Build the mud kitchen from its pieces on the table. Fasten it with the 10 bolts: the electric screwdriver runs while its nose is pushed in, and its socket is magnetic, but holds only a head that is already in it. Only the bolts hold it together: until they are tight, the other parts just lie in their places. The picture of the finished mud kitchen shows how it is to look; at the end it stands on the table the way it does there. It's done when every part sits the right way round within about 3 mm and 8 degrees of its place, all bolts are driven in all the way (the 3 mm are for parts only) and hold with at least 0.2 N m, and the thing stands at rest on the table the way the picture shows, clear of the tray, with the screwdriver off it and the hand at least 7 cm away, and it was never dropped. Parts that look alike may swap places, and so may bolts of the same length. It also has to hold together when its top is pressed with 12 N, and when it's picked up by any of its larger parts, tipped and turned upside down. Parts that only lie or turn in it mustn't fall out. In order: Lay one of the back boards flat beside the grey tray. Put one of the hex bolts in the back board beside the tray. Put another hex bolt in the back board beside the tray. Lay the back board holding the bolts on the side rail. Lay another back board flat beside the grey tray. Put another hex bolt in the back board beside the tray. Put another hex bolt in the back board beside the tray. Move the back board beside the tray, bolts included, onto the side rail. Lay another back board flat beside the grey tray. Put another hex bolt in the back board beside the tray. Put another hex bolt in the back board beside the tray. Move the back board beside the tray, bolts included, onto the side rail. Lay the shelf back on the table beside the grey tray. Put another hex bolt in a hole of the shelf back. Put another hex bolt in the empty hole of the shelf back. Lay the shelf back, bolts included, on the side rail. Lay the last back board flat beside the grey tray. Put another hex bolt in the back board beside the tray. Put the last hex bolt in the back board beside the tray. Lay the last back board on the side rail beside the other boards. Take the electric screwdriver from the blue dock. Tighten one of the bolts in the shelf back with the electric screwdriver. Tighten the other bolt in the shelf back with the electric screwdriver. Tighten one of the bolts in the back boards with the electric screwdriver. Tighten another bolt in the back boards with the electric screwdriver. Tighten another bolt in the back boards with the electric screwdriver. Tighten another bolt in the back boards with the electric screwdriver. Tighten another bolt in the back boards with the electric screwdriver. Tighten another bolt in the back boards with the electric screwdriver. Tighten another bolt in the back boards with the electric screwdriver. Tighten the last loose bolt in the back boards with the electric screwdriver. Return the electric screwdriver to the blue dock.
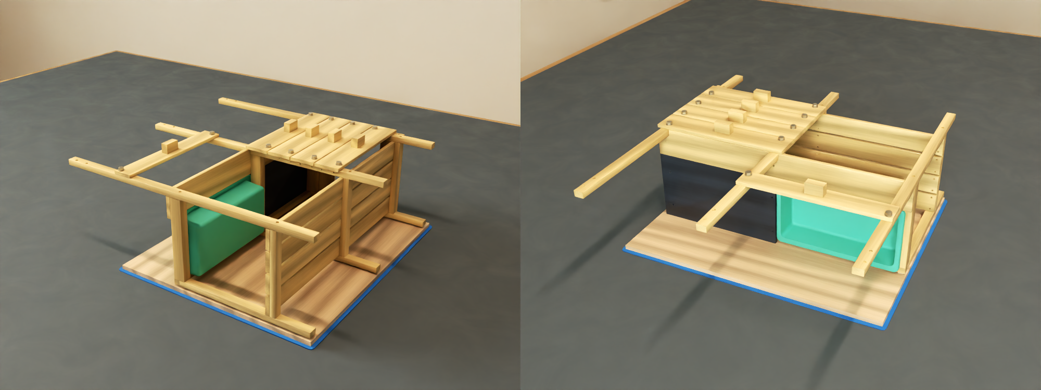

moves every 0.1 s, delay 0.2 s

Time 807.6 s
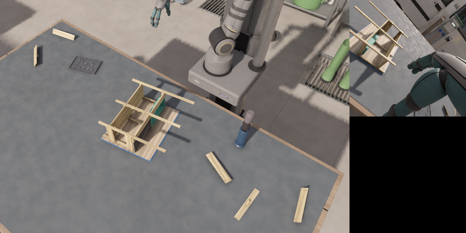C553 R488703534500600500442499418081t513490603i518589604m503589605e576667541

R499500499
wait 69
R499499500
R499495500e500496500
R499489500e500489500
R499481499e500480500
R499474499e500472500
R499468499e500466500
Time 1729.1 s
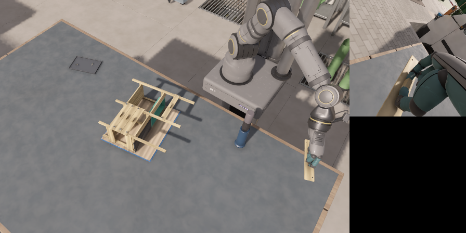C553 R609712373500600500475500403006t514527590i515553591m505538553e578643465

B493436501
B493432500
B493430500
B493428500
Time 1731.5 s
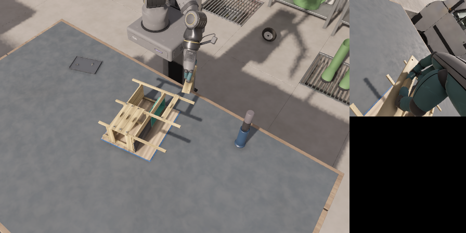C553 R517712456500600500476500403006t514527590i515553591m505538553e486643548

hold
hold
hold
hold
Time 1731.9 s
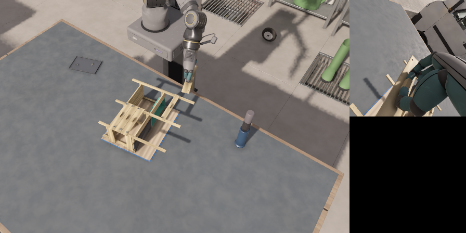C553 R517712456500600500476500403006t515527590i515553591m505538553e486643548

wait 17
R498500500
R491501500500502500500
R482504500500504500500
R467508499500508500500
R455511498500511500500
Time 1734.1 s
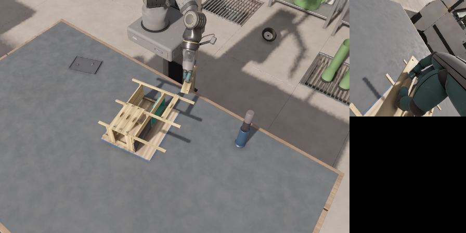C553 R515712456500600500474500403006t515527590i515553591m505538553e486643548

R447513498500513500500
R446513499500514500500
R445512500500514500500
R445512501500515500500
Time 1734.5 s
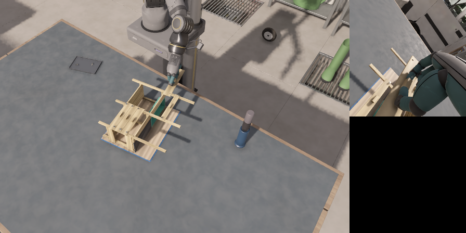C553 R500716455500600500461500408006t515527590i515553591m505538553e483643549

R443513505500515500500
R443515510500515500500
R444515513500515500500
R446515513500515500500
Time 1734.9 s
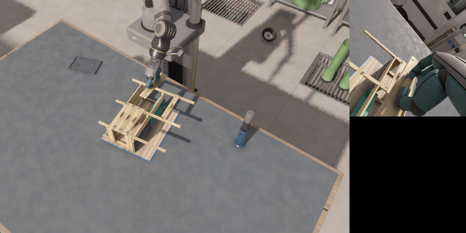C553 R482720455500600500447500415006t515527590i515553591m505538553e480643548

R447516513500515500500
R447516515500515500500e496502497
R448515518500515500500
R448515521500515500500
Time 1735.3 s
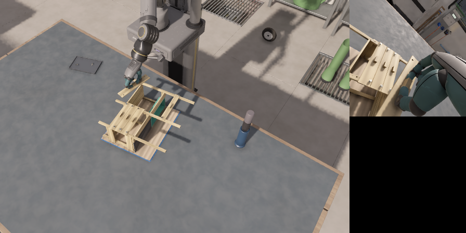C553 R462726459501600500432500427006t515527590i515553591m505538553e476642548

R449514524500515501500
R449514526501515501500
R450514528500515500500
R450515530500516500500
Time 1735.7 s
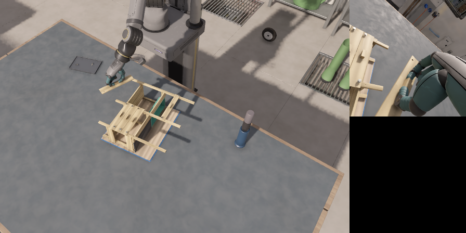C553 R441733467500600500418500443006t515527590i515553591m505538553e474643547

R452516533500516500500
R455516537501516500500
R458515539500516500500e494502497
R460515540500516500500
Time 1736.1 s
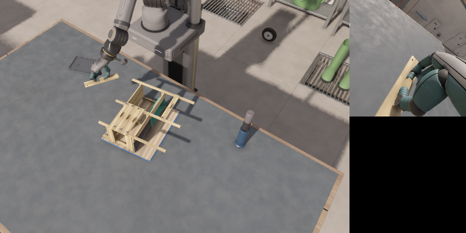C553 R423738477500600500408500461006t515527590i515553591m505538553e471644547

R462515540500516500500
R463515541501517500500
R465516542500517500500
R468516542500516501500
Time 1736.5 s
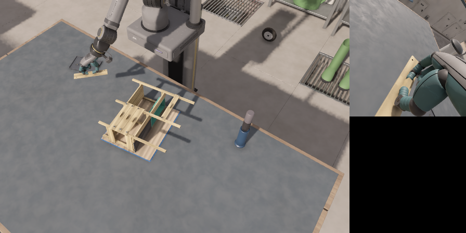C553 R408744492501600500402501481006t515527590i515553591m505538553e468644546

R470517544500516501500e492507491
R471516545500516500500t500504498
R473516547500516500500
R476516547500516500500
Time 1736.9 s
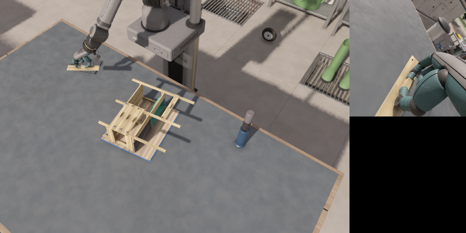C553 R396750507500600500400500502006t515527590i515553591m505538553e464646543

R479516547501516500500
R482517547501517500500e489511490
R483518548500517500500
R485518550500517500500
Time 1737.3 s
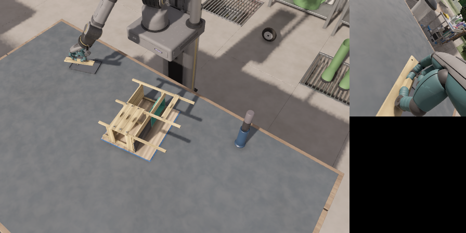C553 R388756524500600500402500522006t515527590i515553591m505538553e460649541

R487516552500517500500
R491514553500517500500
R493515553500517500500t500505498
R495517554500518500500
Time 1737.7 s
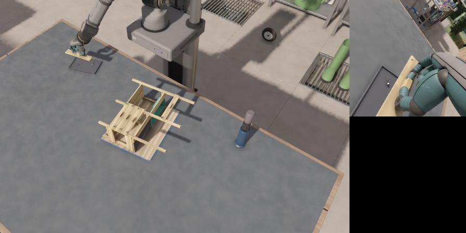C553 R382763542501600500410501543006t514527590i515553591m505538553e454654538

R497517554501518500500
R501517553501518500500
R503517552500517500500
R504518550500516500500
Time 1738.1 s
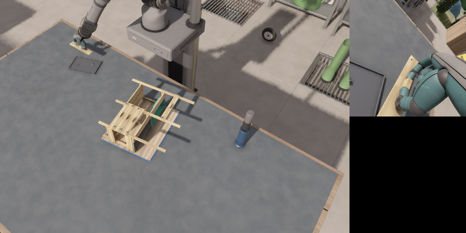C553 R380769562500600500422501562006t514527590i515553591m505538553e447658537

R504515541500514500500
R504511529500510500500
R503506515500506500500
hold
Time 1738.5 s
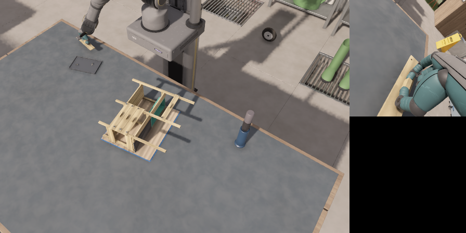C553 R381775577500600499434501575006t514527590i515553591m505538553e440664537

hold
R500499500501500500500
hold
hold
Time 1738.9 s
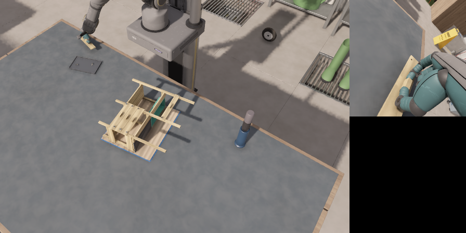C553 R382776581500600499438501579006t514527590i515553591m505538553e438666538

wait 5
Rt501505499
hold
hold
Rt501505498
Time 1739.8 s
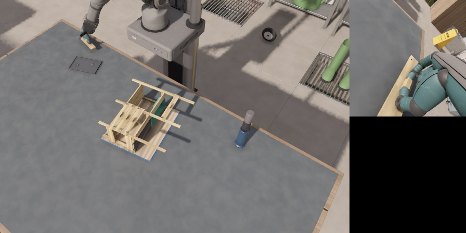C553 R382776581500600500438500578006t514527590i515553591m505538553e438666538

R500502501
R501505502500501501500
R502509504501502501500
R503511505501502501500
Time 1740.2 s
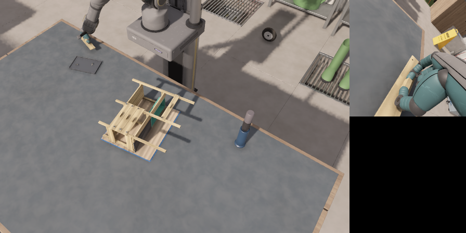C553 R382776581500600500438500578006t515527590i515553591m505538553e438666538

R504511505501502501500
R504509503501502501500
R503507501
R501505501
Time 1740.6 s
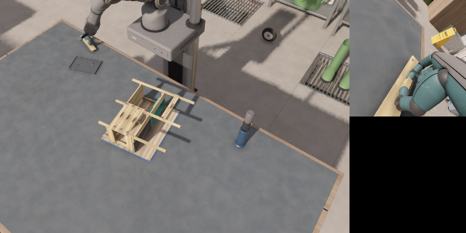C553 R383780583499600501440499580006t515527590i515553591m505538553e438671534

R500504500
R499503500
hold
Rt500504499i501496499
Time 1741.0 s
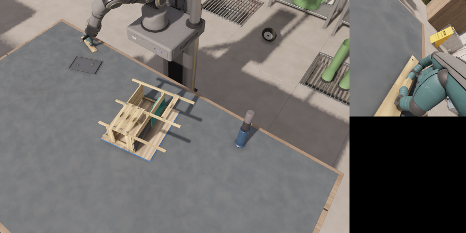C553 R383782584498600502441498581006t515527590i515553591m505538553e438675532

R500500500t500501500i500499500
Rt500499500i500501500
Rt500498500
Rt500498500i500502499
Rt500497501i500502500
Rt499495501i499505500m500500501
Rt499495500m500499505
Rt499495500m500498506
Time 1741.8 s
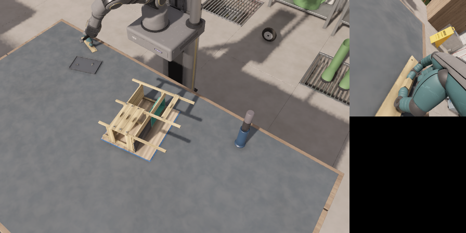C553 R383783584498600502441498581009t515524591i515555591m505538553e438675531

Rt500496500m500499506
Rt500499500m500500505
R500496500
R500492500
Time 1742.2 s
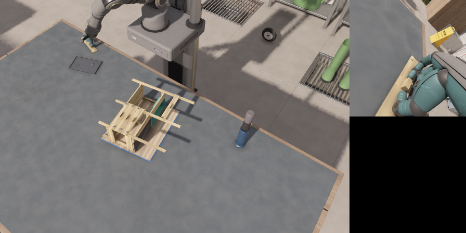C553 R383783584498600502441498581016t514519591i514559591m505536559e438675531

R500484500m500500501
R501479500
R500480500e507479509
R500485501
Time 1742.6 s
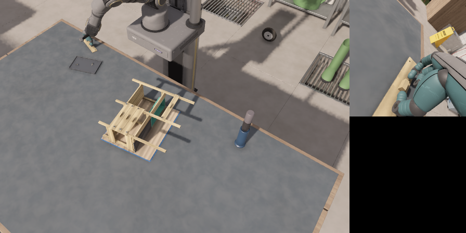C553 R383780583498600502441498581016t514519591i514559591m505536562e438672533

R500491500
R500496500
hold
hold
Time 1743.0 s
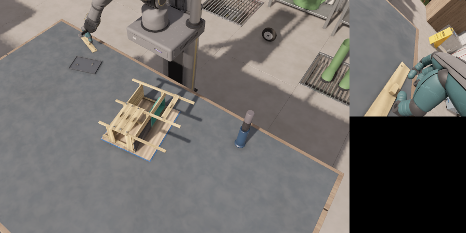C553 R384774584498600502441498581016t514519591i514559591m505536562e440666536

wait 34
R497499496500498499500
R494498489500496499500t500501500
R488496480499492498500t500502500i500499500
R483495473498488497500t501504499i501496499m500500499
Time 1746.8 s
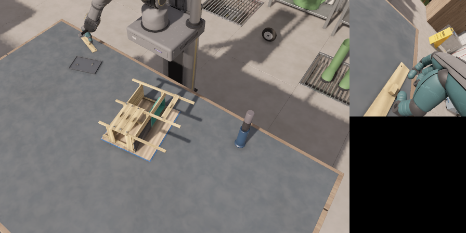C553 R383774583499600502440498580016t514519591i514559591m505536562e440665536

R480495473496484497500t501507498i501493498m500500497
R480495479495482497500t501510497i502491497
R483497487493481499500t501506498i501495498m500500497
R487499494492481500500t499495501i499504502m500500503
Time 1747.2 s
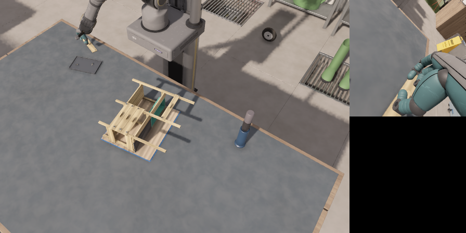C553 R378772575502600500430502571011t514523590i515556590m505536561e439662540

R491499498493481501500t499494502e497505499
R493498499494481500500i499504502
R494496498496480500500t500499501e497503501
R495494497496480500500t500499500
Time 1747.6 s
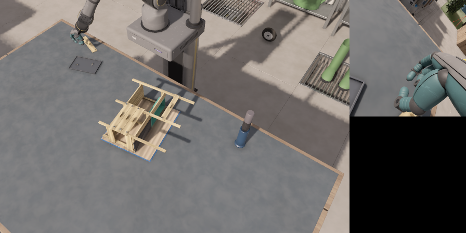C553 R373772571504600492415508552009t514524589i515555591m505536562e438661543

R496493495497480500500t500501500i500499500
R496492494498480500500t501500500i500500501
R496493494498479500500t500501500i500499500
R497494494498479501500t501504499i501496499m500500498
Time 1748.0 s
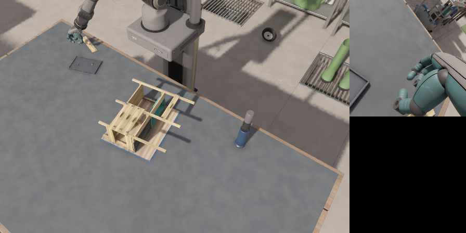C553 R371770570507599489405510528011t514523590i514556591m505536563e437662544

R499495494498480501500t500507498i501493497m500500497
R500495494498480501500t500508497i501493497
R501495494498480501500t500505498m500500497
R502495494497480501500t500495502i499503502m500500502
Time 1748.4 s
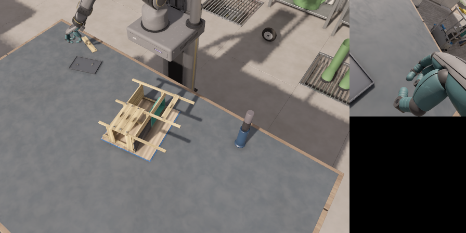C553 R370768568509599489400510502006t515526589i515552591m505536561e435662545

R503495494498480501500t500495503m500500502
R504496494498480501500t500496502
R504496494498480501500m500500502
R505497495497480501500
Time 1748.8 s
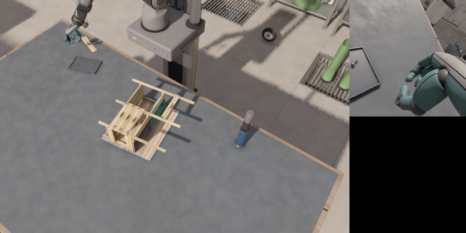C553 R371766566511599489403508476004t515527590i515552591m505536561e434662547

R505497494497480501500t500501500i500499500
R506497494497480501500i500499500
R506498494498480501500t500502500m500501500
R506498494498480502500t500501500
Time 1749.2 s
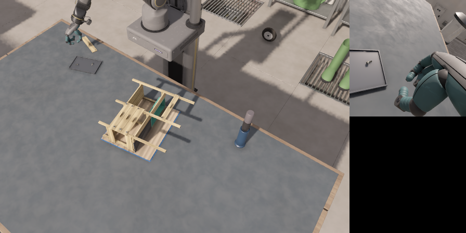C553 R373765564512599489412506452006t515526590i515553591m505536562e432662550

R506499494498480502500
R507498494497480501500t500499500
R507498494498483501500
R506498496498487500500
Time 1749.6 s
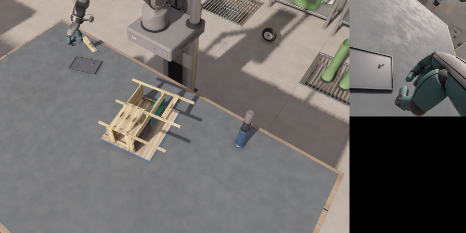C553 R375764562513599490427502431004t515527590i515552591m505537562e430663552

R504499497499492500500
hold
hold
hold
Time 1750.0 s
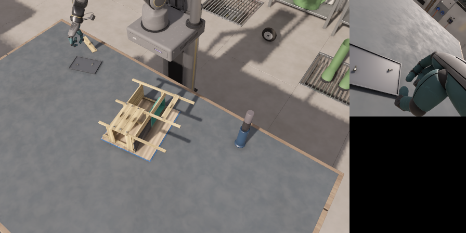C553 R377763560514598490441500419005t515527590i515552591m505537562e429664553

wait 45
R500499500
R500494500
R500488500
R500483499
R499480499
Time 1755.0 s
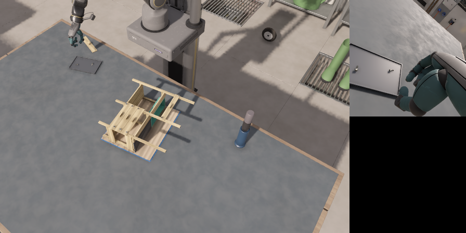C553 R377763560514598490442500419005t515527590i515552591m505537562e429664553

R499484499
hold
hold
hold
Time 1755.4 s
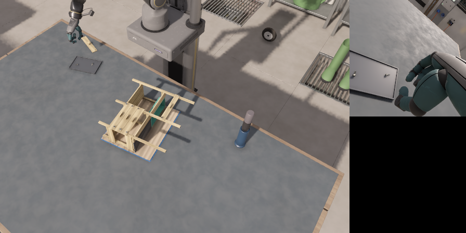C553 R377757560514598490442500419005t515527590i515552591m505537562e432660553

R500500499
hold
R501501500
R504503503502501497500
R509509507505503493500
R516514513509505489500e499500501
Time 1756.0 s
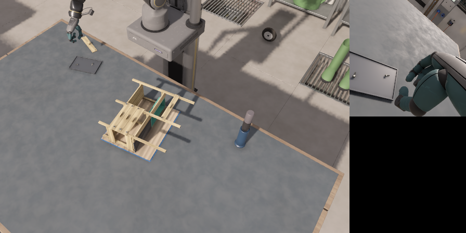C553 R377756560515598490442500419005t515527590i515552591m505537562e432659553

R522519519513507485500e499498504
R528522525517508482500e499497506
R531524531521509481500e499499506
R532523537525510483500e499499506
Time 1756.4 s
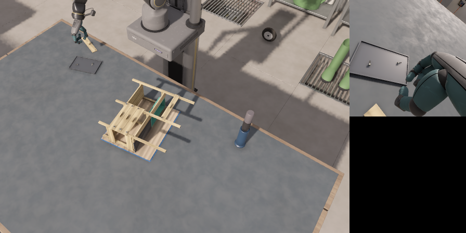C553 R384762566529596501438519424005t515527590i515552591m505537562e432659553

R529521542528510486500e499498506
R525518545530510490500e499498506
R517515545531508495500e499498507
R507511543530505502500e499498507
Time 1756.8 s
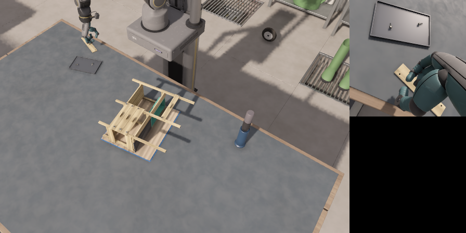C553 R396770581548584524436553444005t515527590i515552591m505537562e431659556

R495508536527502510500e500497507
R484507526521498516500e500497507
R475506512514495521500e500498507
R470506496505492523500
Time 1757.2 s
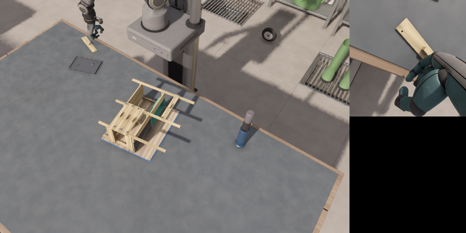C553 R397773596547573549430565470005t515527590i515552591m505537562e431658559

R468506479496490524500
R471505464487489522500e500497508
R478504452481488519500e501497508
R487503440474487514500e501497507
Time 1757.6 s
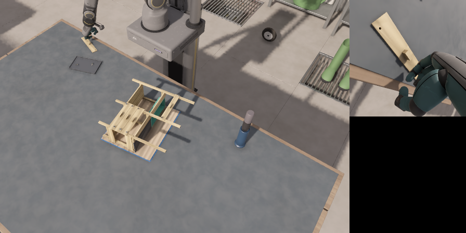C553 R386776594520581555417544465005t515527590i515552591m505537562e430657562

R497501434471487509500e501497507
R506498438471488504500e500497508
R513496443473489499500e500498507
R517495450476490496500
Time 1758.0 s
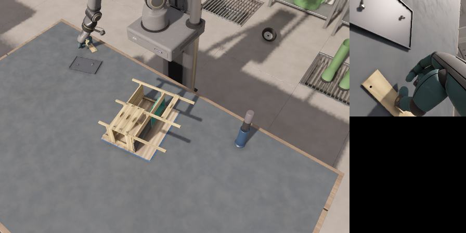C553 R382777572500596529420517443005t515527590i515552591m505537562e431656564

R518494459480492495500e500499505
R517494469484494495500
R512496479489496496500
R507498489494497497500
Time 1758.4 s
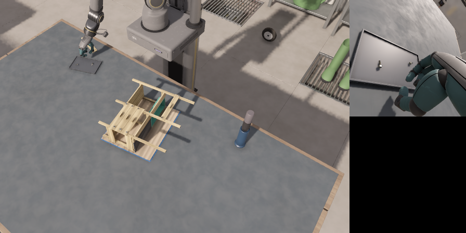C553 R388776554503600501427503431005t515527590i515552591m505537562e431655566

R503499496
hold
hold
hold
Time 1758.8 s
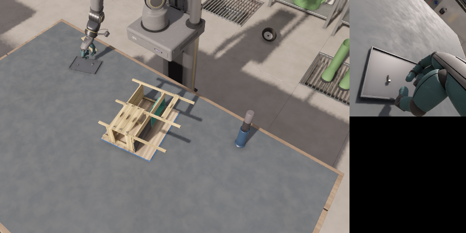C553 R391775550506600494430500429005t515527590i515552591m505537562e431655567

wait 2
R500501499
R501503497
R502506494
R503508493
R502508493
R502507495
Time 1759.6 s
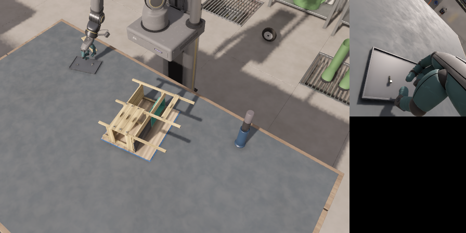C553 R392776549506600494430500429005t515527590i515552591m505537562e430656566

R501504497
hold
hold
hold
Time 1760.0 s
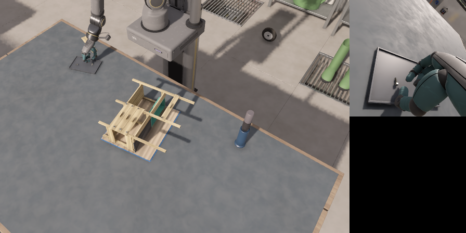C553 R392779547506600494430500429005t515527590i515552591m505537562e429658565

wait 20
R500500499
R501503497
R502505494
R502507492
R501506492
R501506494
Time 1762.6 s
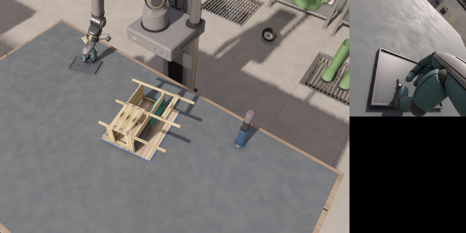C553 R393779546506600494430500429005t515527590i515552591m505537562e429658564

R500506497
R499505500
R499503501
R500502500
